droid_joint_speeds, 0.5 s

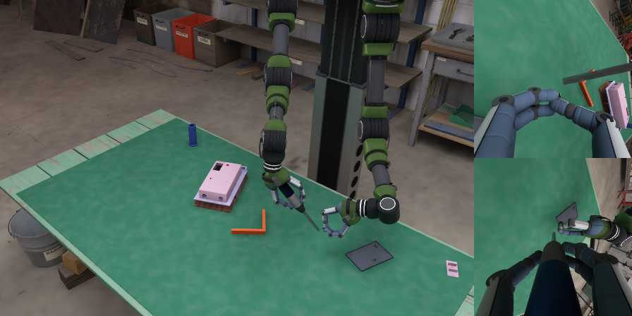R joints -37 52 33 -3 -73 -94, 597 262 235, -27 56 -78, -62 52 58, 26, tips 0 -22 145, 12 21 146, -12 21 146. L joints 41 15 60 74 -105 48, 533 351 116, 47 -50 -73, 0 -82 57, 0, tips 0 3 128, 12 -3 130, -12 -3 130. Torso joints 734. Base. Camera 1633 961 1231, -61 -57 -55, -68 73 -1

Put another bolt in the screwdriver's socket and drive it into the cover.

[0.00, 0.00, 0.00, 0.00, 0.00, 0.00, 0.92, 0.000, 0.000, 0.000, 0.000, 0.000, 0.000, 0.000, 0.000, 0.000, -0.01, 0.01, -0.03, 0.00, 0.01, -0.01, 1.00, 0.000, 0.000, 0.000, 0.000, 0.000, 0.000, 0.000, 0.000, 0.000, 0.000, 0.000, 0.000, 0.000]
